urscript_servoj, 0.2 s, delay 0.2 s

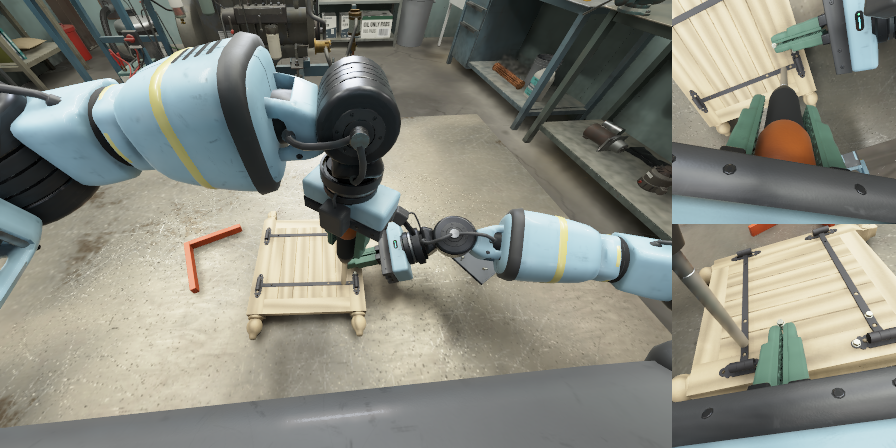R joints 93 51 -92 110 -55 23 -67, 453 -56 805, 8 90 -43, 100 -9 0, 2. L joints 126 8 -86 101 -84 94 56, 412 -41 942, 0 1 -100, -61 -79 0, 37. Torso joints 363. Base. Head -5 52. Camera 204 -6 1257, 61 -5 -79, -9 -100 0
servoj([1.6275, 0.8896, -1.6055, 1.9254, -0.9670, 0.4022, -1.1682]) # right
rq_move(251) # right
servoj([2.1913, 0.1317, -1.4987, 1.7646, -1.4595, 1.6367, 0.9803]) # left
rq_move(168) # left
set_torso([0.363])
set_base([0.000, 0.000, 0.0000])
set_head([-0.0869, 0.9062])

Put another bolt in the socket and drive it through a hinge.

servoj([1.6313, 0.8878, -1.6138, 1.9211, -0.9742, 0.4010, -1.1612]) # right
rq_move(255) # right
servoj([2.2331, 0.1278, -1.4583, 1.6845, -1.4185, 1.6841, 0.9123]) # left
rq_move(255) # left
set_base([0.000, 0.000, 0.0001])
